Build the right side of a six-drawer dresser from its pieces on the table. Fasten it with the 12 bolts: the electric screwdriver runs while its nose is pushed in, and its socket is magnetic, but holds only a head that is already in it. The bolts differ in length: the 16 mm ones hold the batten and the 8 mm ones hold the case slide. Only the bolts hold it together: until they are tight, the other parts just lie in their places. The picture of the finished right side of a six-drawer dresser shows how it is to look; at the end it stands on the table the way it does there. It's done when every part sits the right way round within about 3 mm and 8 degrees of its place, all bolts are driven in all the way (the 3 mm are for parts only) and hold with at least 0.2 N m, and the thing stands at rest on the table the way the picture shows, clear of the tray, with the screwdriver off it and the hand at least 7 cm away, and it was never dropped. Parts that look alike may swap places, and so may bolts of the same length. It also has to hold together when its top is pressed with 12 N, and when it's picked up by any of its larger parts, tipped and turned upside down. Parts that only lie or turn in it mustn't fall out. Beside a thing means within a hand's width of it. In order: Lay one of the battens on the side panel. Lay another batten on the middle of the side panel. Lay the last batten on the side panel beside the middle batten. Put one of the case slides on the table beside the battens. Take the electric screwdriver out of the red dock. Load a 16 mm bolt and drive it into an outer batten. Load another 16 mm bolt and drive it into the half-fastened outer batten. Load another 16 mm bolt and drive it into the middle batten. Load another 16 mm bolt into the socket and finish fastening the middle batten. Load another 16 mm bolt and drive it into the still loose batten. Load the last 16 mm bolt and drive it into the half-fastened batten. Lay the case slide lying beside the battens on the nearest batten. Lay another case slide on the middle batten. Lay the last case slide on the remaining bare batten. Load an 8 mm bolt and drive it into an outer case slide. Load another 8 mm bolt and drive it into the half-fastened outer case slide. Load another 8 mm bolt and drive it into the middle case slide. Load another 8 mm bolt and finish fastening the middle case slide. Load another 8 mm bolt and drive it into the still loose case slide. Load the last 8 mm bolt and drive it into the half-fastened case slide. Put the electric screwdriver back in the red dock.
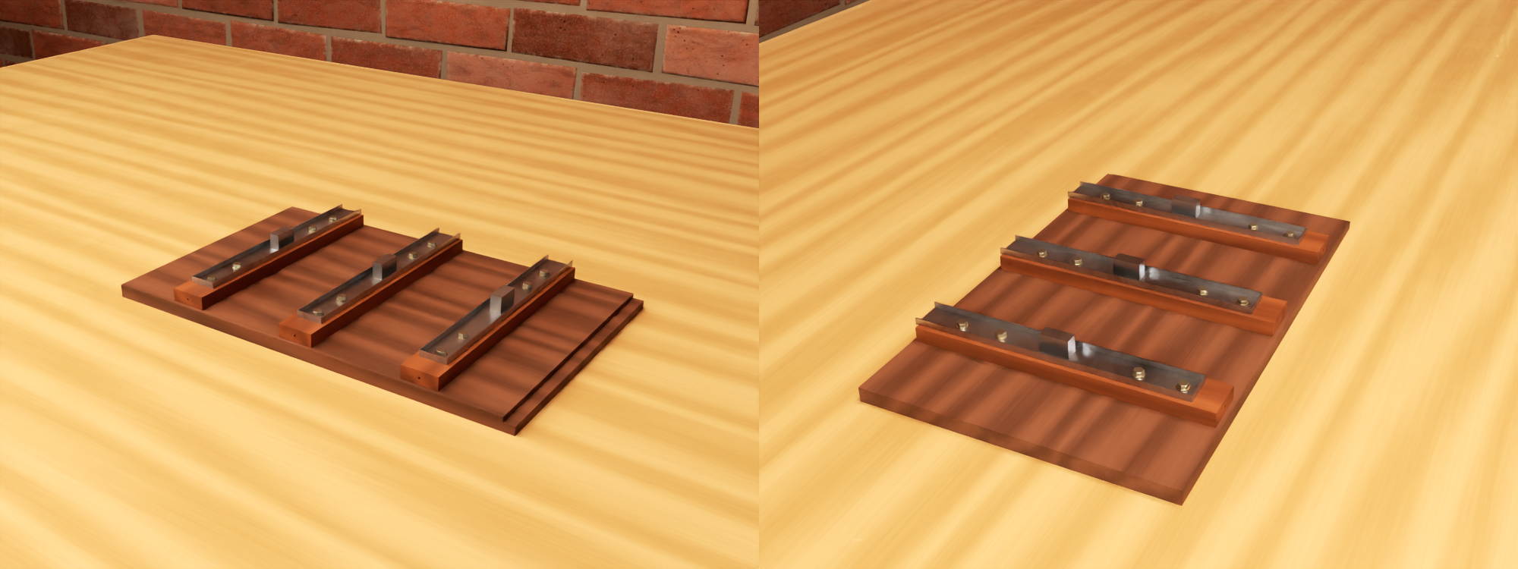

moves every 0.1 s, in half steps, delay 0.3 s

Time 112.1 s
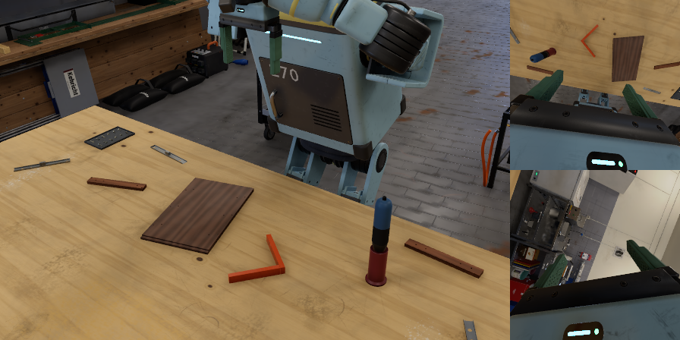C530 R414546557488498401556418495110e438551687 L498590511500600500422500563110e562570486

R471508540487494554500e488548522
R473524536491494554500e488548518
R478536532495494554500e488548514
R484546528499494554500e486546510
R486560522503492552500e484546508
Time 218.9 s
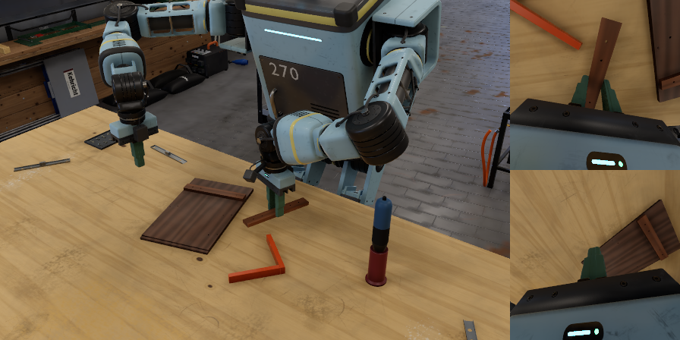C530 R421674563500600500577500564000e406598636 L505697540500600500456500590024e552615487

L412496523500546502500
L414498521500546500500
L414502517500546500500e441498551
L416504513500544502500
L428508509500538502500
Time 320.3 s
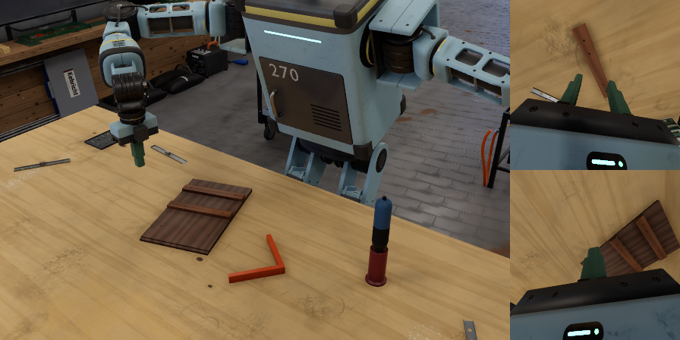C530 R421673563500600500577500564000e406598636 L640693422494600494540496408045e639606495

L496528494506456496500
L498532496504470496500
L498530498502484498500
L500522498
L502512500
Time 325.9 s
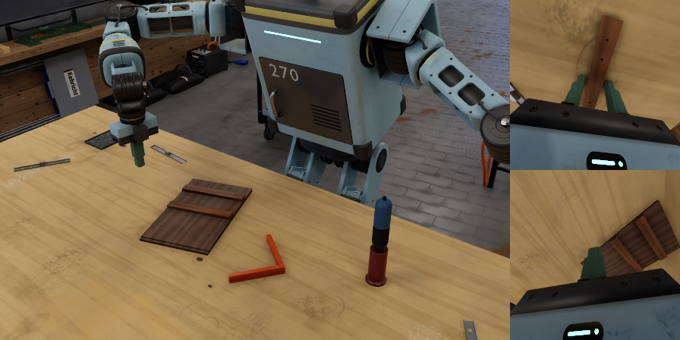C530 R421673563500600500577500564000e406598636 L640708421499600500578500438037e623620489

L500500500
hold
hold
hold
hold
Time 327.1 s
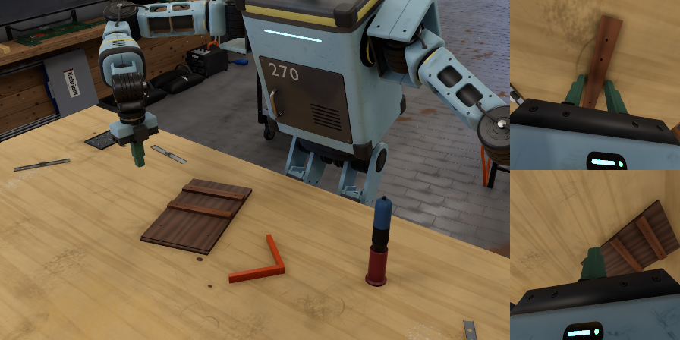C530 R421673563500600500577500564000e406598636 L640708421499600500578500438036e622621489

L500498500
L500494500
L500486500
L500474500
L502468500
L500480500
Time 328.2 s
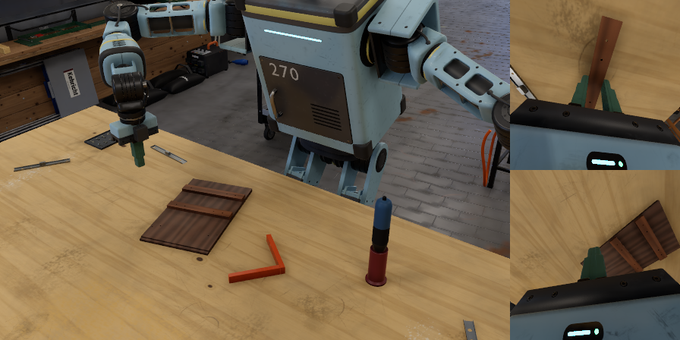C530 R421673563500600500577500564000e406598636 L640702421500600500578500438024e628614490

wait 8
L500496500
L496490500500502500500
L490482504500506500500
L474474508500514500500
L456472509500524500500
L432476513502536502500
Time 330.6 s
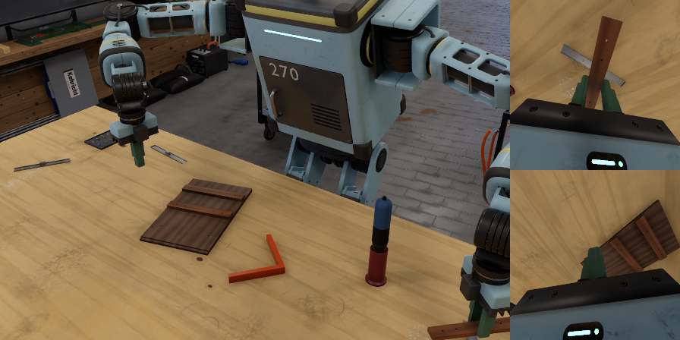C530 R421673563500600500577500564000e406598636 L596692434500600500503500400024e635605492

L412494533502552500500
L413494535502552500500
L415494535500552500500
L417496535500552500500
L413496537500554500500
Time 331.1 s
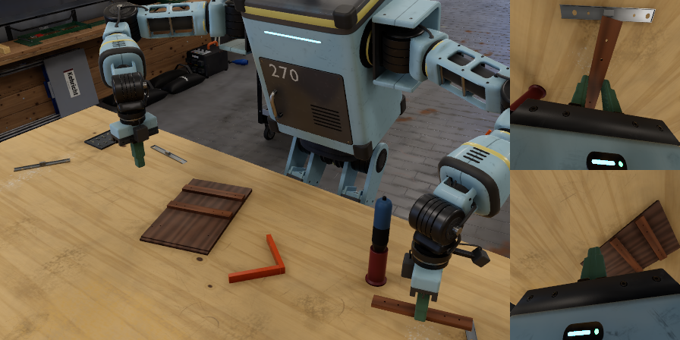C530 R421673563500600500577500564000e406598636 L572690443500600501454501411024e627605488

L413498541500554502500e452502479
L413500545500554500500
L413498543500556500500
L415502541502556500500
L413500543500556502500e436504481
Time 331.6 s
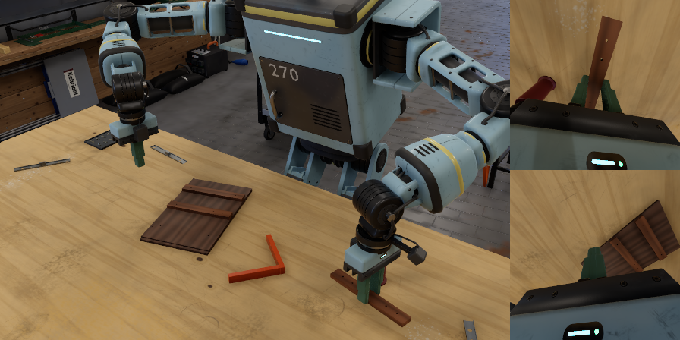C530 R421673563500600500577500564000e406598636 L548689455500600500416500446024e615607482

L415500545500556500500
L417500547500556500500
L419498549500556500500
L423502551500556500500
L421502553500556500500e428502497
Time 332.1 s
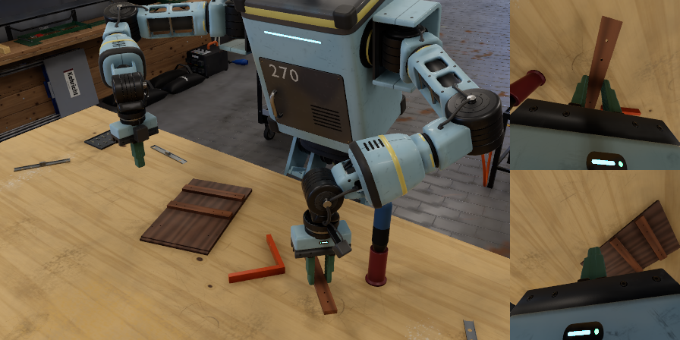C530 R421673563500600500577500564000e406598636 L525690467500600500400500496024e597609478

L421502555500558500500
L421500555500558500500
L421502557500556502500
L421506557500556502500e420504515
L421508559500558500500
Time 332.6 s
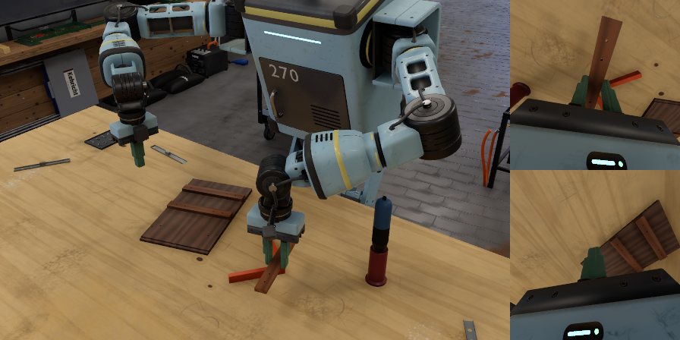C530 R421673563500600500577500564000e406598636 L504690482501600500413501549024e577610478

L421506557500556500500
L425508559500556500500
L425506561500556500500
L425508565500556500500e419506539
L425508567500556502500
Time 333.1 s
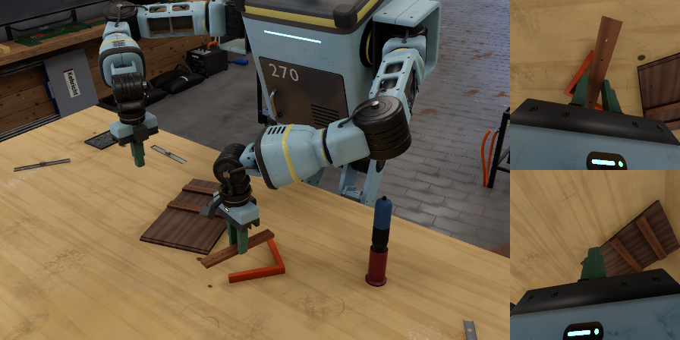C530 R421674563500600500577500564000e406598636 L483692498501600500451500587024e555613485

L425508567500558502500
L431510567500556500500
L435512565500554500500
L443514557500548502500e441508557
L455518545500538502500
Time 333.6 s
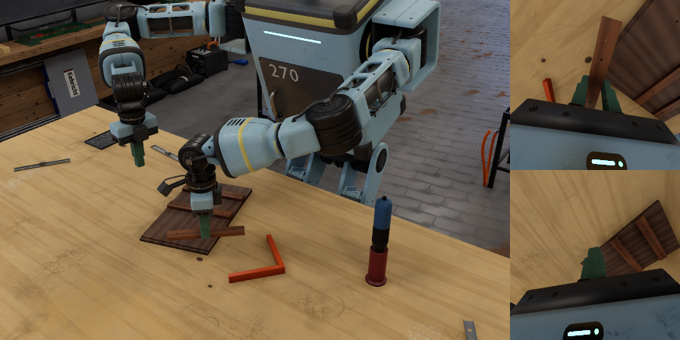C530 R421673563500600500577500564000e406598636 L465694515500600500497500600024e538615495

L468520532500526502500
L484520516500514500500
L494512504
hold
hold
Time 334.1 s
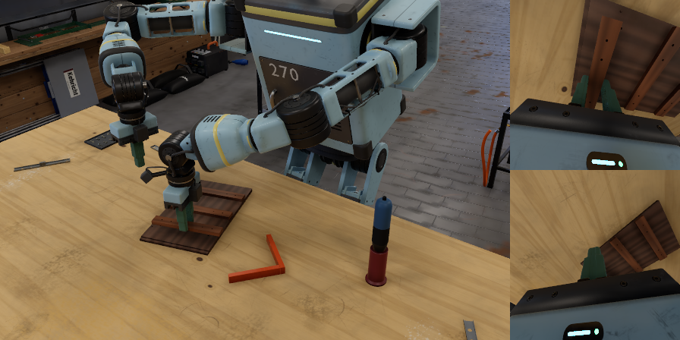C530 R421674563500600500577500564000e406598636 L453699528500600501533499595024e525619510

hold
L500500500500502500500
hold
hold
hold
hold
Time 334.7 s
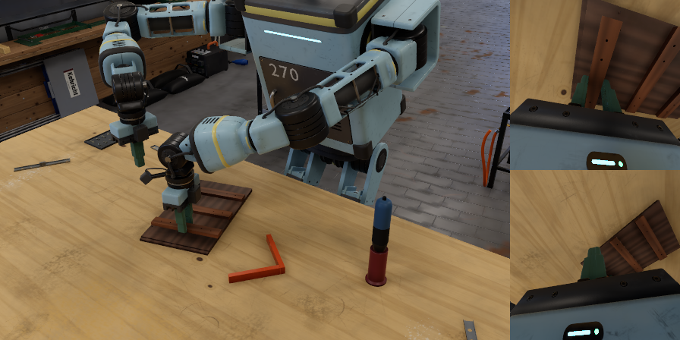C530 R421673563500600500577500564000e406598636 L453700528500600500534500594024e524620511

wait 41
L500500502
L498502506
L496506510
L494510514
L492512516
L492510518498500502500
L492510518
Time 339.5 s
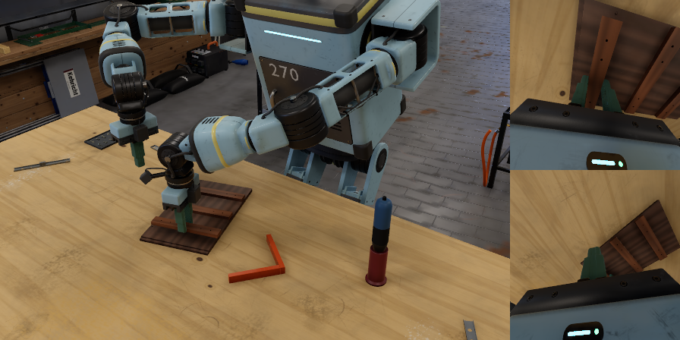C530 R421673563500600500577500564000e406598636 L453701529500600500534500594024e523620512

L494510514
L496510508
L500508502
L500504500
L500502500
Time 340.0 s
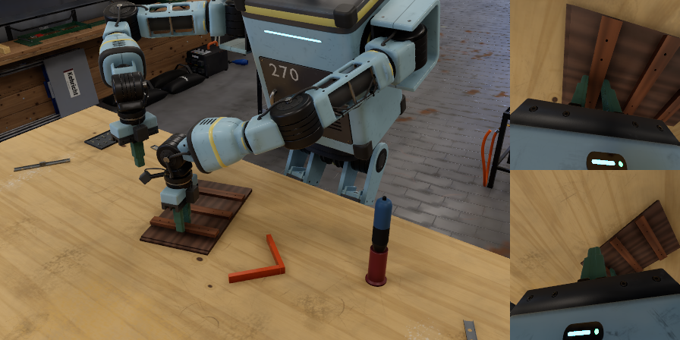C530 R421673563500600500577500564000e406598636 L451704534499600499534501594024e521623516

L500502500
hold
hold
hold
hold
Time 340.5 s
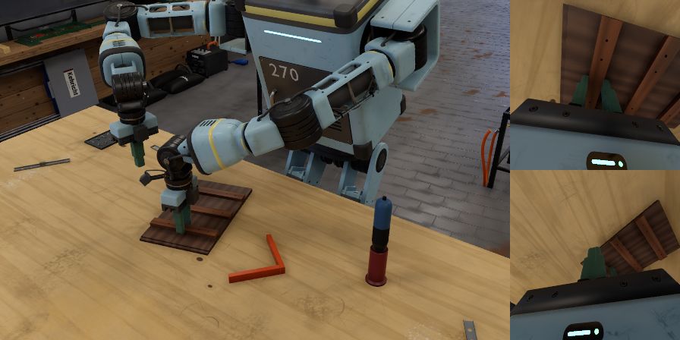C530 R421673563500600500577500564000e406598636 L451705534499600499534501594024e521623517

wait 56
L498502502
L498504502
hold
L500502500
L500502498
hold
L498502500
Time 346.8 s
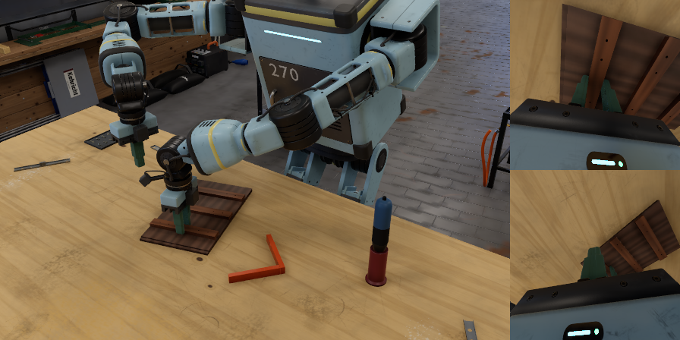C530 R421673563500600500577500564000e406598636 L450706534499600500535501594024e521624517

hold
L500504502
L500502502500498500500
L502502502
hold
L502502500
L500502498
hold
L498504500
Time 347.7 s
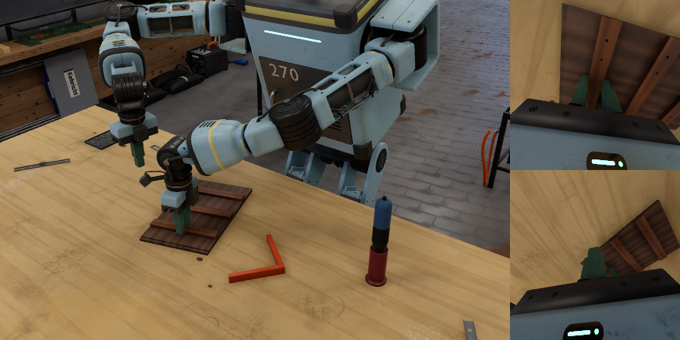C530 R421673563500600500577500564000e406598636 L450706534500600499534501594024e521624517

L500504500
hold
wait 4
Le528584518
hold
L502502496
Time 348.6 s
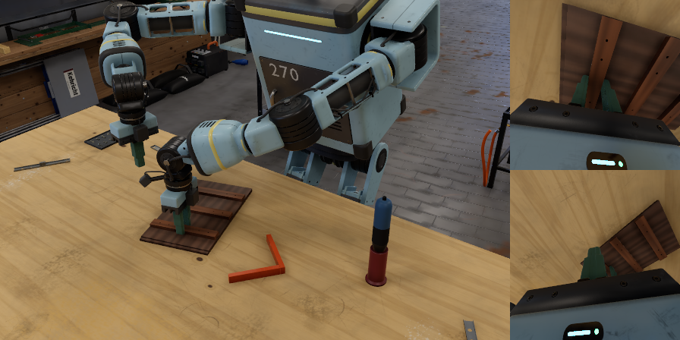C530 R421673563500600500577500564000e406598636 L450706534500600499534501594024e521624517

hold
hold
hold
hold
hold
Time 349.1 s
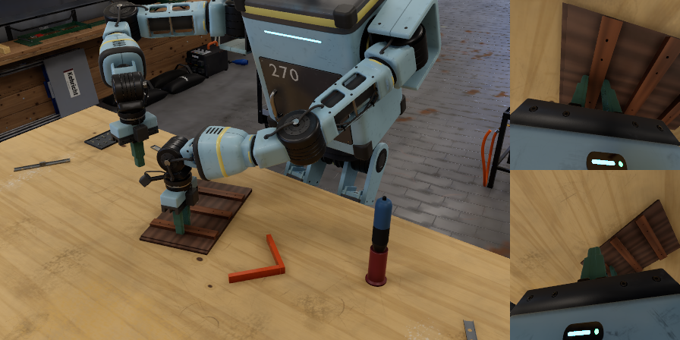C530 R421673563500600500577500564000e406598636 L450706535499600500534500594024e524634520

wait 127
L500502498500500500514
L500502498500500500513
hold
hold
L500498502
L500494502
L500482500
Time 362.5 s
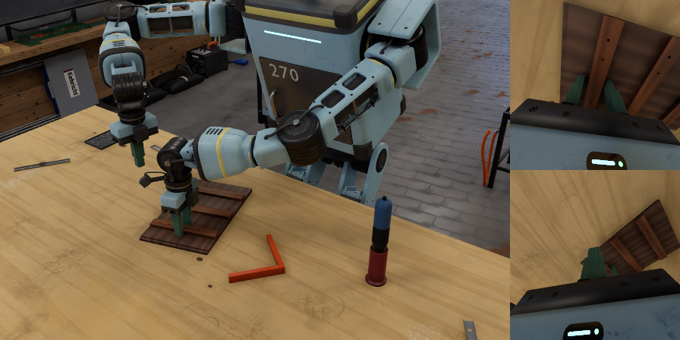C530 R421673563500600500577500564000e406598636 L450706534500600500534500594037e525635519

L502466500
L508450496
L518438488500504500500
L532436478500508500500
L550444467500512498500
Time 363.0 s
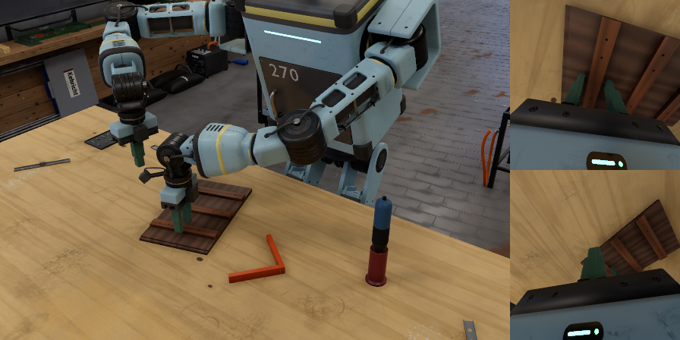C530 R421673563500600500577500564000e406598636 L451701534499600500534501594037e526632516

L565450457500516498526
L571458451500520500500e565478433
L573464451500520498500
L573466449500520498500
L575470449502520498500
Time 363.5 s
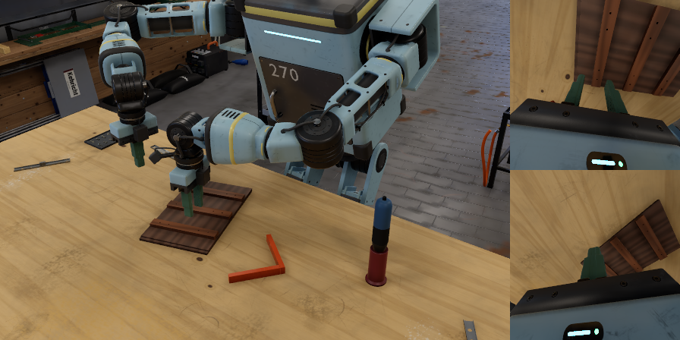C530 R421673563500600500577500564000e406598636 L463685526499600499544501590050e538627499

L577472449502520498500
L577474451500520498500
L581476447500522500500
L583478445500522500500e588476467
L583480443500522498500
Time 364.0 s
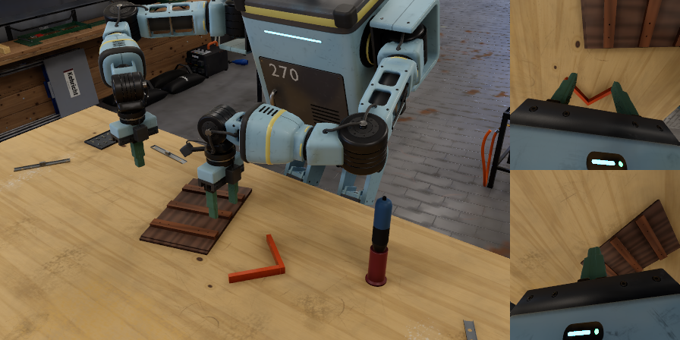C530 R421673563500600500577500564000e406598636 L483676512499600500560501580063e559622486

L583482445500520498500
L583482443500520498500
L583486443500522498500
L579492445500522500500
L579496445500522500500
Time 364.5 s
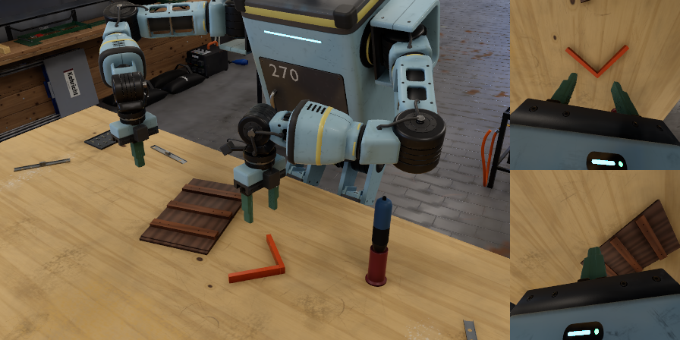C530 R421673563500600500577500564000e406598636 L505670496499600499575501566063e583617479

L579498445500520498500e580478509
L581500443500520498500
L581500441500522500500
L583504441500522500500
L583506443500520500500
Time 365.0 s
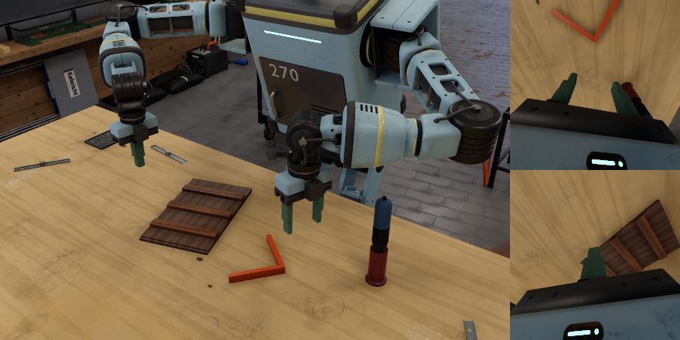C530 R421673563500600500577500564000e406598636 L525669482500600499586501551063e602613480

L583512445500520498500
L583514443500522498500
L581516445500522500500
L581520445500522500500
L581522445500522500500
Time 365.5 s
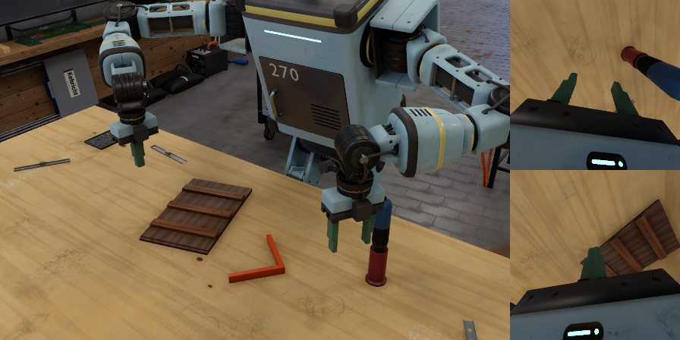C530 R421673563500600500577500564000e406598636 L549670464500600500595500530063e625608487

L579524445500520500500
L579528445498520500500
L575528449498520500500
L575528447500520498500
L573532445500520498500e500498500
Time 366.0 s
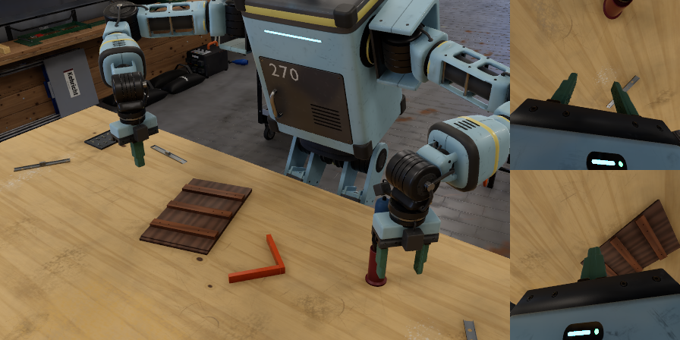C530 R421673563500600500577500564000e406598636 L571676449499600500599501511063e634606492

L571536445500520500500
L569538449498518500500
L561544461498516500500
L546542471498512500500
L530534482500508500500
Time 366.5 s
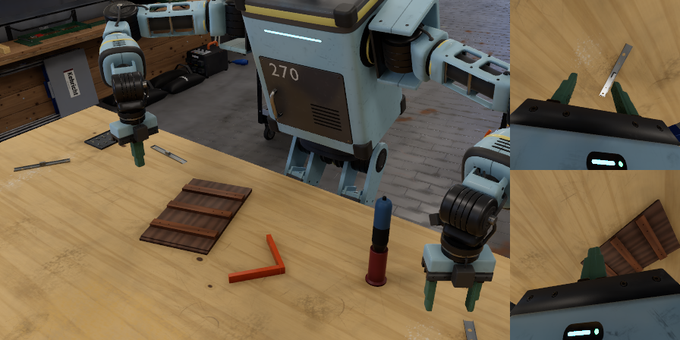C530 R421673563500600500577500564000e406598636 L591685434499600501600501492063e634607492

L514524492
L504514498
hold
hold
hold
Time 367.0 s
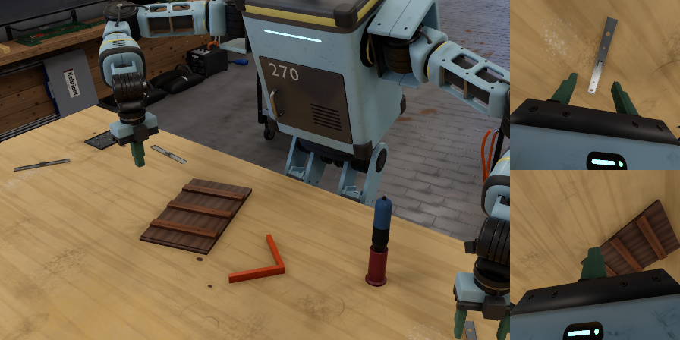C530 R421673563500600500577500564000e406598636 L600694428499600500599501484063e632611492

L500500500
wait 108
L500502500500500500460
L502504502500502500460
L502508504500502500460
L504508506500500500472
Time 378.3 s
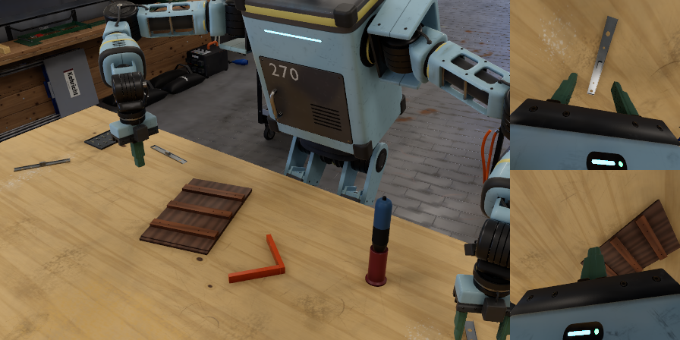C530 R421673563500600500577500564000e406598636 L600695428499600500599501484062e632611492

L502508506
L502510506
L502510506
L502508504500502498500
L502508504
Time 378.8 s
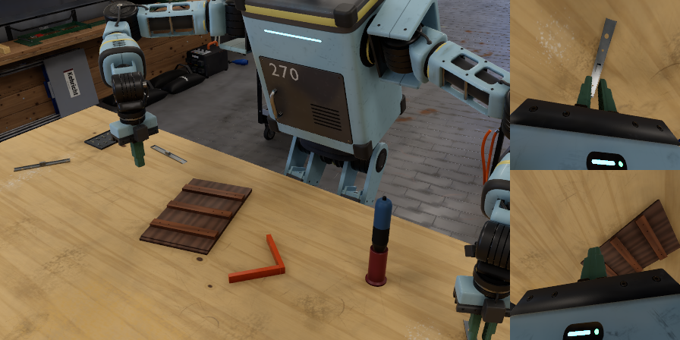C530 R421673563500600500577500564000e406598636 L600697429499600500599501483013e633611492

L500510504
L502510504
L502510504
L502510504
L502510504
